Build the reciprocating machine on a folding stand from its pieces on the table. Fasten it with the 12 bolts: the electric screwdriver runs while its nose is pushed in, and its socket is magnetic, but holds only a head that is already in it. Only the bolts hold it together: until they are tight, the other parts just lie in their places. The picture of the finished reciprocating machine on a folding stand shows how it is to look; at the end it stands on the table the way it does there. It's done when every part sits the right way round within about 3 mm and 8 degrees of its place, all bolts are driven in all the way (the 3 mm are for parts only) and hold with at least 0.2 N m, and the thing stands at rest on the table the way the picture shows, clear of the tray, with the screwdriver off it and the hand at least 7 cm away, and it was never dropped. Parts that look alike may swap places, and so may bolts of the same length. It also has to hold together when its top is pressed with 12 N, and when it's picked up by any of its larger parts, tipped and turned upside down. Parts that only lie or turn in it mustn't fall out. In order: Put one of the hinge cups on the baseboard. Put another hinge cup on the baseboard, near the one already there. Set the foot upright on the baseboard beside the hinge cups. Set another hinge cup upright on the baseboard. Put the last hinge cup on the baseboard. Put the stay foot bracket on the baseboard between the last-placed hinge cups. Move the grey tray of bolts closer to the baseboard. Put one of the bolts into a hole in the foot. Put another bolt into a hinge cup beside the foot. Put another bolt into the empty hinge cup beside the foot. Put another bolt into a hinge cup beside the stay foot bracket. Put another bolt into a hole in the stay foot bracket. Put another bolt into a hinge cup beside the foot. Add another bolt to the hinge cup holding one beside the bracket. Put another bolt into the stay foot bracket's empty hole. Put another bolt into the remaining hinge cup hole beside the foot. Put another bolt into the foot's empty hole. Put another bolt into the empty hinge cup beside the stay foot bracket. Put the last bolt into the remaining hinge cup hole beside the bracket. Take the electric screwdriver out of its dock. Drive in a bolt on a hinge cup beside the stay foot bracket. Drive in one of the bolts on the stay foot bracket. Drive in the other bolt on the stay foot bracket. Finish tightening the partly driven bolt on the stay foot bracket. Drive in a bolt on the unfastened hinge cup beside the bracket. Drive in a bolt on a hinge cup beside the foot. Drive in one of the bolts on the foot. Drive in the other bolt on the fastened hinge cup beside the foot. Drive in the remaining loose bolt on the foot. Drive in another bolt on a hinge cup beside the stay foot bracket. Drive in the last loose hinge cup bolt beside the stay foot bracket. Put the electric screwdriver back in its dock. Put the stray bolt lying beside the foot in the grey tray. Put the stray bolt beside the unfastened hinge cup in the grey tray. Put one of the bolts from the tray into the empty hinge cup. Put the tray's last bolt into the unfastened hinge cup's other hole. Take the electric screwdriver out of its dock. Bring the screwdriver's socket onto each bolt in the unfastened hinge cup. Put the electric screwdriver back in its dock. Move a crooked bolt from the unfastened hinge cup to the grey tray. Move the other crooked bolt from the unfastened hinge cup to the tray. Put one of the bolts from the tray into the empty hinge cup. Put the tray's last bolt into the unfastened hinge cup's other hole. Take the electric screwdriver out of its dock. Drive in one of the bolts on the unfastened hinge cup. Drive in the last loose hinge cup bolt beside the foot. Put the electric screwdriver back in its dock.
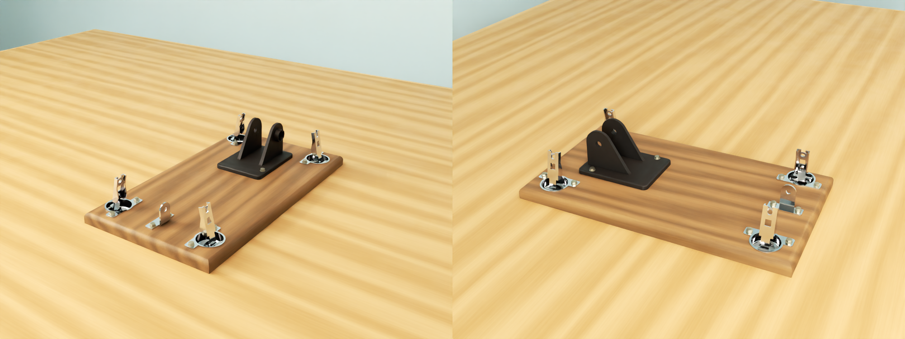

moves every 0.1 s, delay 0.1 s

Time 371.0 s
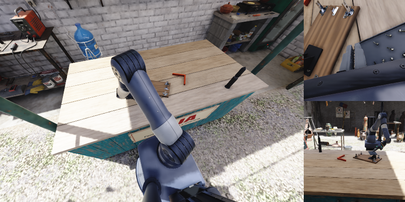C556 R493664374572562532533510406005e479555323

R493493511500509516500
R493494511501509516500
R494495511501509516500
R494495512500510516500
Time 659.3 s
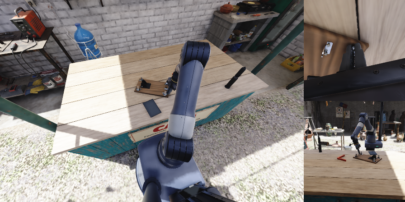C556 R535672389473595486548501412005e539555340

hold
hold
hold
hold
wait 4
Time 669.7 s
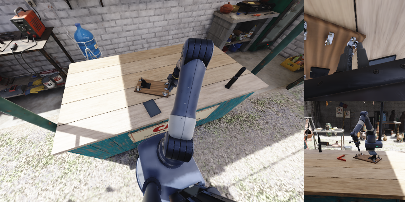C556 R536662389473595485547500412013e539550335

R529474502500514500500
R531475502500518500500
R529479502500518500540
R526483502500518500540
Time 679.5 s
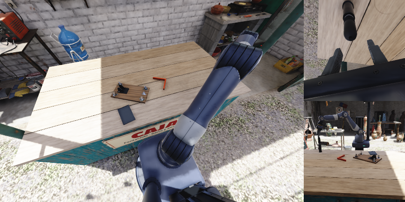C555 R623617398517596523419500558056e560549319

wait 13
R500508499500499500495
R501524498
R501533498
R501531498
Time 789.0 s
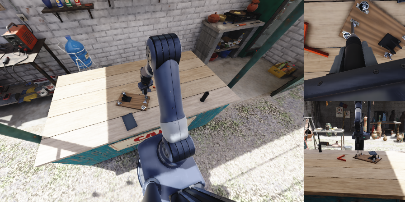C555 R485666390491599513418500443033e509544329

R501505499
R501503499
R501502499
R501501500
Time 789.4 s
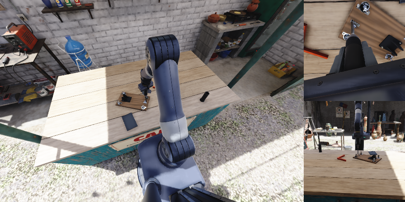C555 R485669390491599513418500443033e508546331

R501501500
R501501499
hold
R501499499
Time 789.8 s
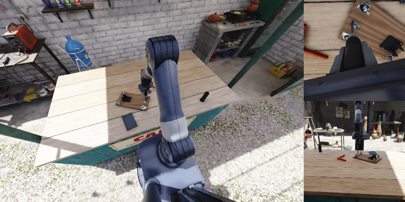C555 R485670390491599513418500443033e508547332

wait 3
R500499498
R499499499
hold
R501498500
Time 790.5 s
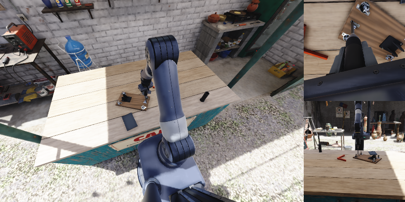C555 R484671390491599513418500443033e508547332

R502498500
hold
hold
R501499498
hold
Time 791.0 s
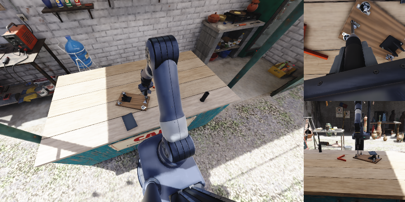C555 R485670390491599513418500443033e508547332

R500499499
hold
hold
R501500499
R501501499
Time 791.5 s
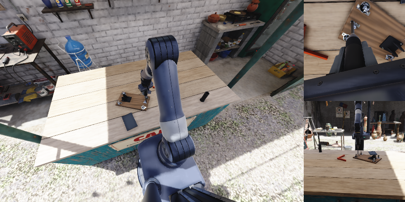C555 R485671390491599513418500443033e508547332

R501502499
hold
hold
hold
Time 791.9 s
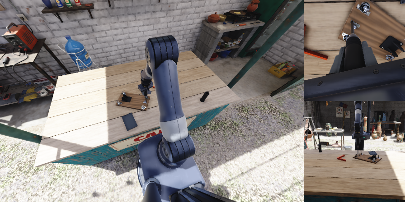C555 R485671390491599513418500443033e508547332

hold
R501502500
hold
hold
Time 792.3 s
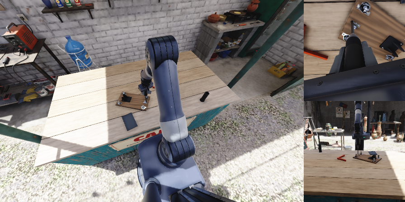C555 R485671390491599513418500443033e508547332

hold
hold
hold
hold
hold
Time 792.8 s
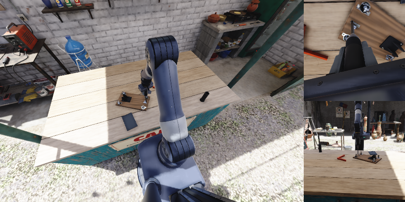C555 R485671390491599513418500443033e508547333

hold
hold
hold
hold
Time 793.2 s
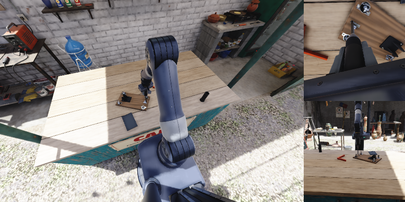C555 R485671390491599513418500443033e508547333

hold
R501501499
R500499499
R500497499
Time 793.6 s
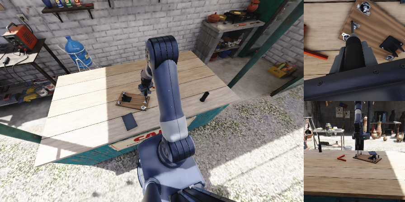C555 R485671390491599513418500443033e508547332

R500496499
R501494499
R501494499
R501493500
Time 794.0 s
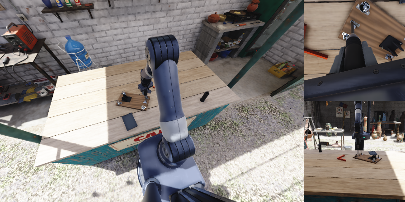C555 R485669390491599513418500443033e508546331

R500491500
R500488500
R500484500
R500483501
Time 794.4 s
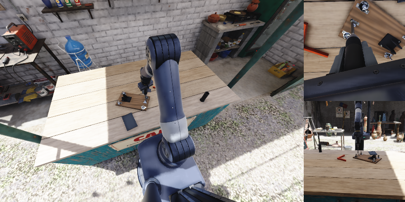C555 R484666390491599513418500443033e508545330

R500486501
R500489501
R501493500
hold
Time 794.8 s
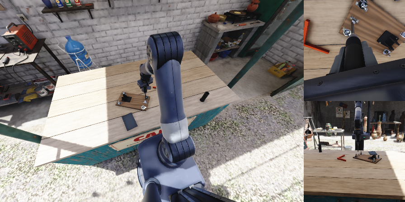C555 R484660391491599513418500443033e509542327

hold
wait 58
R501500498
R502504496
R503508496
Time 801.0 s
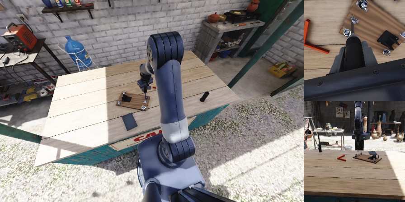C555 R484661391491599513418500443033e509542327

R502510497
R501510499
R501509500
R501507499
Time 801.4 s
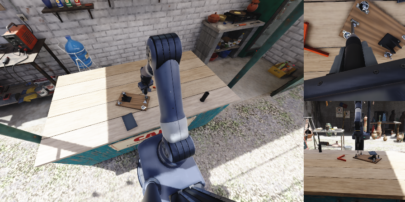C555 R485666390491599513418500443033e509544329

R501506499
R500505499
R500503499
R500502499
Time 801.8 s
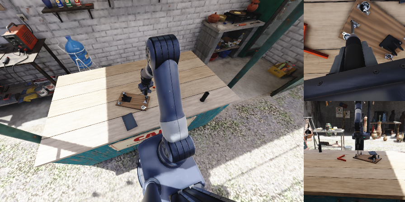C555 R485669390491599513418500443033e508546331

R501501499
R501501499
hold
R501500499
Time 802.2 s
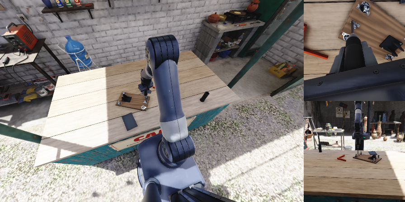C555 R485670390491599513418500443033e508546332

hold
R500500499
R500499499
R501498499
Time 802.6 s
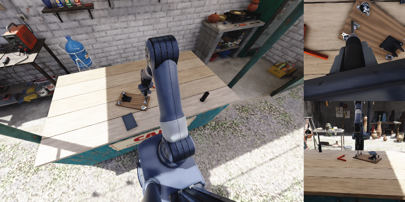C555 R485671390491599513418500443033e508547332

R502498499
R502499500
hold
R500498500
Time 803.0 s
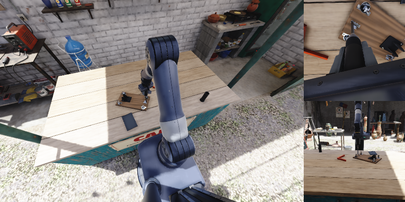C555 R485671390491599513418500443033e508547332

hold
R499498499
R500498498
hold
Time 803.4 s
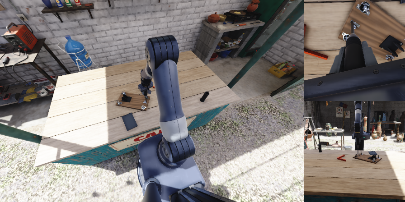C555 R485671390491599513418500443033e508547332

hold
R501499499
R501500500
R501501500
hold
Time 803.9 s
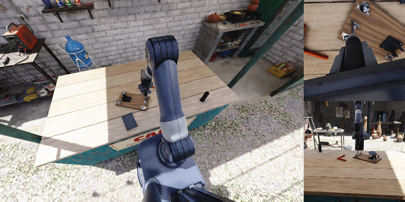C555 R485671390491599513418500443033e508547332

R501501499
R501502499
hold
R501502499
hold
R501502499
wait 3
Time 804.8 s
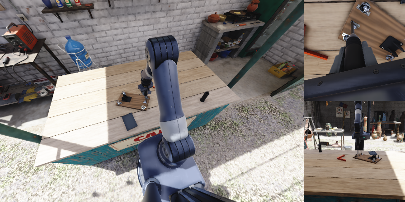C555 R485671390491599513418500443033e508547332

hold
hold
hold
hold
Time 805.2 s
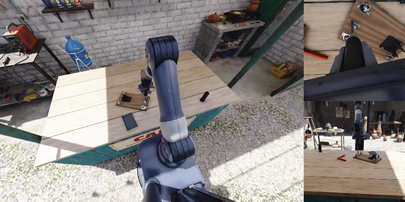C555 R485671390491599513418500443033e508547332

hold
hold
hold
hold
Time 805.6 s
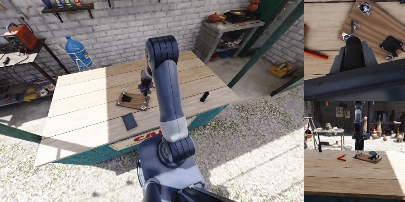C555 R485671390491599513418500443033e508547332

hold
hold
R500501499
R500499499
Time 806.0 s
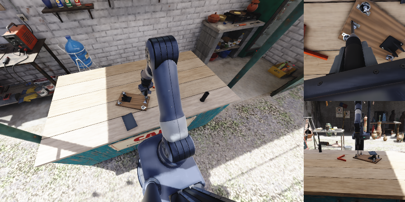C555 R485671390491599513418500443033e508547332

R500497499
R500496499
R500494499
R501493499
